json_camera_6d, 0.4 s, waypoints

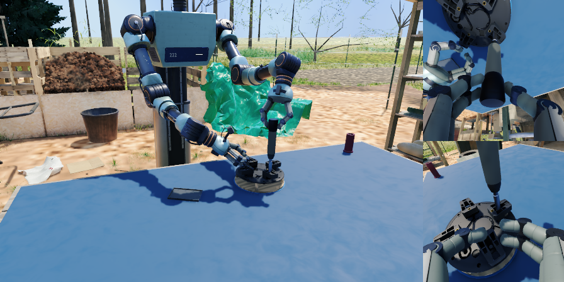R 135 68 1101, 87 47 16, -5 42 -91, 16, tips 0 -17 129, 12 16 131, -12 16 131. L 223 -59 1049, -25 96 -12, 86 16 -48, 26, tips 0 22 145, 12 -21 146, -12 -21 146. Base. Camera 1289, 0 -95 -32
{"right": {"position": [0.135, 0.068, 1.101], "rotation": [0.493, -0.778, -0.389, -0.054, 0.419, -0.906], "gripper": 0.016, "thumb": [0.000, -0.017, 0.129], "index": [0.012, 0.016, 0.131], "middle": [-0.012, 0.016, 0.131]}, "left": {"position": [0.223, -0.059, 1.049], "rotation": [0.444, 0.224, 0.868, 0.861, 0.162, -0.482], "gripper": 0.026, "thumb": [0.000, 0.022, 0.145], "index": [0.012, -0.021, 0.146], "middle": [-0.012, -0.021, 0.146]}, "base": [0.000, 0.000, 0.000]}

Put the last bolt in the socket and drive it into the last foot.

{"right": {"position": [0.135, 0.069, 1.101], "rotation": [0.494, -0.777, -0.390, -0.054, 0.420, -0.906], "gripper": 0.016, "thumb": [0.000, -0.017, 0.129], "index": [0.012, 0.016, 0.131], "middle": [-0.012, 0.016, 0.131]}, "left": {"position": [0.222, -0.056, 1.051], "rotation": [0.441, 0.219, 0.870, 0.862, 0.165, -0.479], "gripper": 0.011, "thumb": [0.000, 0.001, 0.136], "index": [0.012, -0.004, 0.140], "middle": [-0.012, -0.004, 0.140]}, "base": [0.000, 0.000, 0.000]}
